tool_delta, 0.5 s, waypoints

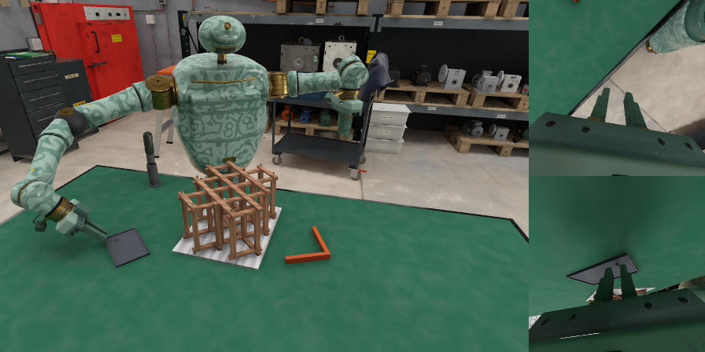R -477 591 725, 57 80 22, -36 0 93, 13. L 285 362 1025, 0 100 0, -33 0 95, 26. Base. Camera 628, 1 47 88, 100 -2 0

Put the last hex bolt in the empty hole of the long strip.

R492500521489499486500 L500500500
